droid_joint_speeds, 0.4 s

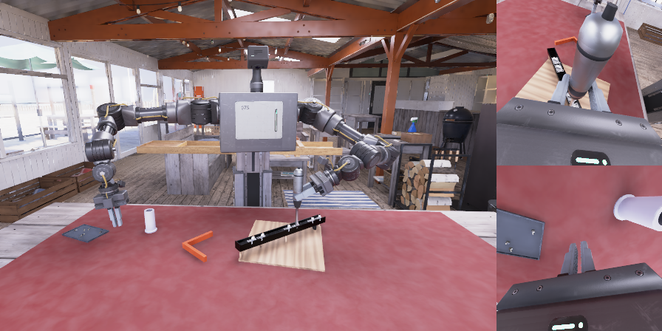R joints 81 87 -108 100 -60 1 99, 335 -584 59, 3 12 -99, -5 99 12, 8. L joints 48 46 -54 113 -55 14 -129, 441 97 182, -7 -88 -48, -100 8 0, 35. Torso joints 742. Base. Camera 1359 -188 527, -96 11 -24, 11 99 0

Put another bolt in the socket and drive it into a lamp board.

[-0.08, 0.05, 0.07, -0.38, -0.08, -0.01, 0.77, 0.95, 0.00, 0.00, 0.00, 0.00, 0.00, 0.00, 0.00, 1.00, 0.000, 0.000, 0.000, 0.000]
